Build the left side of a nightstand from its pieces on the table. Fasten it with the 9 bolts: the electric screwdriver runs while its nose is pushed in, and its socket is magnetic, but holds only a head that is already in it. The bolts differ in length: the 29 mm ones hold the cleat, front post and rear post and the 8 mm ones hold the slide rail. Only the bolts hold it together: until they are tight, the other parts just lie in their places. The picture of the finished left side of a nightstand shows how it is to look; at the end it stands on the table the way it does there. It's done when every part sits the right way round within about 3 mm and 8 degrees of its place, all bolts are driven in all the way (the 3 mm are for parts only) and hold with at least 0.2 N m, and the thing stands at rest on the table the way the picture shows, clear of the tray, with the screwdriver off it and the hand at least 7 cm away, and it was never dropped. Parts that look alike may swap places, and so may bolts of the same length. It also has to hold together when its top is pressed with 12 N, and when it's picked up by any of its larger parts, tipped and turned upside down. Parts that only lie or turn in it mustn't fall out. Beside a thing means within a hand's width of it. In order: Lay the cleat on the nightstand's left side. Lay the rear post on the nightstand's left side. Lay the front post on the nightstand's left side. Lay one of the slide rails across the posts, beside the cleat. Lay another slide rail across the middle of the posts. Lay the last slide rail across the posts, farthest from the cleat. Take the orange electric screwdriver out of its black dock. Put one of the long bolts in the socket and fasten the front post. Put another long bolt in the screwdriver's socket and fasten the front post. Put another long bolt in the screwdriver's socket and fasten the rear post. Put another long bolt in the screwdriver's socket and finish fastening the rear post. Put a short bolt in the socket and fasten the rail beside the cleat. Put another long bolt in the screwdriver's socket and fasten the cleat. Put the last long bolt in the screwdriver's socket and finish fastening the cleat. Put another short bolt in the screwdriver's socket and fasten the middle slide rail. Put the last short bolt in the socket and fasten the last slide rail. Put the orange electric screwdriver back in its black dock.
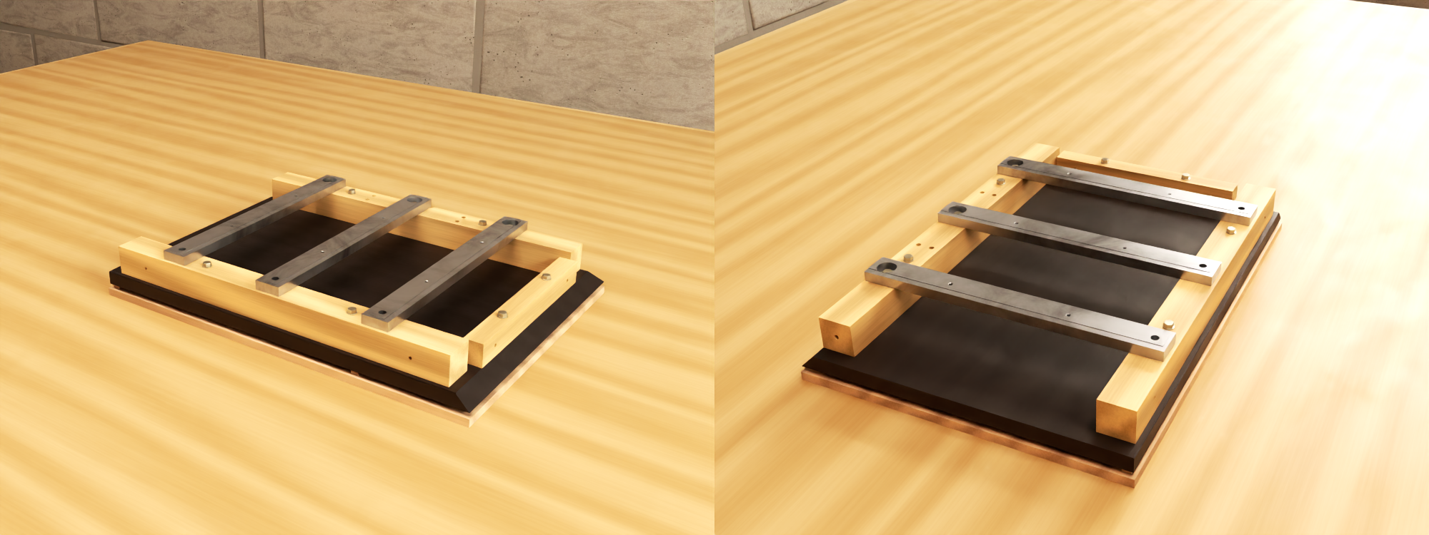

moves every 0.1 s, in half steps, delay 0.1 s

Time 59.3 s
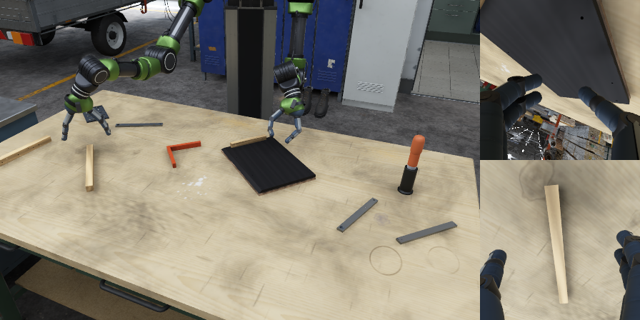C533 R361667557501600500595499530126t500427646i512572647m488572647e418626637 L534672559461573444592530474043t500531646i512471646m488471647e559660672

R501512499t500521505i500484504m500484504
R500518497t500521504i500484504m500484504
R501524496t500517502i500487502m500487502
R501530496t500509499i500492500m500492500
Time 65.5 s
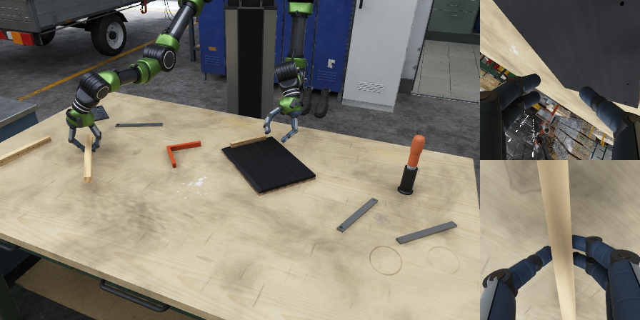C533 R362677553503600499596497526016t500485644i512518646m488519646e418622634 L529668555453562437586548483047t500533646i512469646m488469647e559660671

R549444473491530472500 L483474486497480534500t500502500i500498500m500498500
R555448470490532468500t500519492 L484474487499480535500i500498500
R558448470491534466500 L486474489499480535500t500502500i500498500m500498500
R559452469491534466500 L489474489499482535500i500498500m500498500
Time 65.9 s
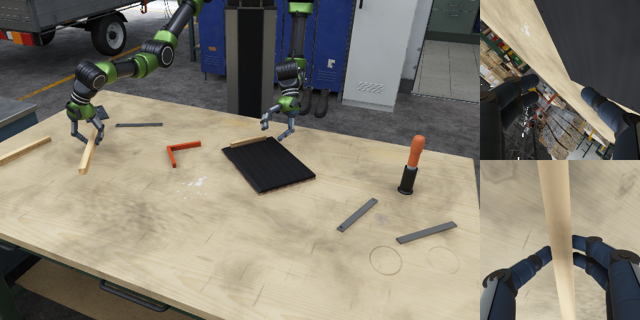C533 R370669548518598493598483511016t500485644i512518646m488518646e417616630 L526664553449552431577564492050t500535646i512467646m488467647e559659670

R561450467491534466500 L489474489500482534500t500502500i500498500m500497500
R561452467491534466500 L491474489500482534500i500498500m500498500
R562450469491532466500 L491474489503480534500t500502500i500498500m500498500
R561450467491534466500 L493476490503480534500
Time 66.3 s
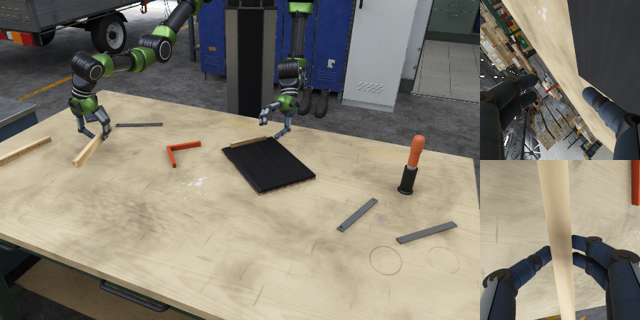C533 R380662542534593484594465494016t500485644i512518646m488518646e416611627 L524660550448542425564577499054t500536646i512465646m488465647e559659669

R561452470491534466500 L493476490503480534500t500502500i500498500m500498500
R559452469490534468500 L494478492503482534500
R559452469490534468500 L497478492506482534500t500502500i500497500m500498500
R561452467491532466500 L497478492506482534500i500498500m500498500
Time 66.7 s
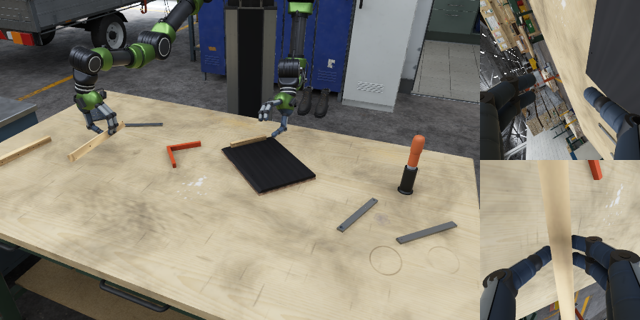C533 R389654537546584472583448479016t500485644i512518646m488518646e417609626 L523656548449534421548587507058t500538646i512463646m488463646e559659668

R562454469490532465500 L499478493506480534500t500502500i500498500m500498500
R562454469490532465500 L499478493507480532500t500502500m500498500
R562454469491534466500 L500480494507482532500t500503500i500498500m500498500
R562452469491534466500 L500480494509482534500t500502500m500498500
